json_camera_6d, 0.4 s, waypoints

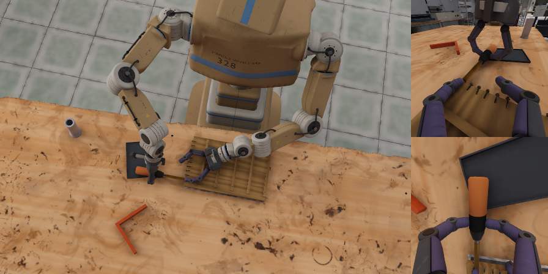R -193 138 1793, -6 48 87, 20 -85 49, 24, tips 0 -23 132, 0 17 129. L -76 125 1786, -90 38 21, -29 -89 35, 60, tips 0 39 146, 0 -38 146. Base. Camera 1742, 2 -37 -93
{"right": {"position": [-0.193, 0.138, 1.793], "rotation": [-0.977, -0.207, 0.045, 0.203, -0.850, 0.486], "gripper": 0.024, "thumb": [0.000, -0.023, 0.132], "index": [0.000, 0.017, 0.129]}, "left": {"position": [-0.076, 0.125, 1.786], "rotation": [-0.315, -0.252, -0.915, -0.294, -0.891, 0.347], "gripper": 0.060, "thumb": [0.000, 0.039, 0.146], "index": [0.000, -0.038, 0.146]}, "base": [0.000, 0.000, 0.000]}

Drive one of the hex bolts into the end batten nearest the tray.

{"right": {"position": [-0.187, 0.141, 1.793], "rotation": [-0.978, -0.204, 0.048, 0.202, -0.850, 0.487], "gripper": 0.009, "thumb": [0.000, -0.008, 0.124], "index": [0.000, -0.006, 0.112]}, "left": {"position": [-0.075, 0.125, 1.789], "rotation": [-0.318, -0.243, -0.916, -0.294, -0.894, 0.339], "gripper": 0.060, "thumb": [0.000, 0.039, 0.146], "index": [0.000, -0.039, 0.147]}, "base": [0.000, 0.000, 0.000]}
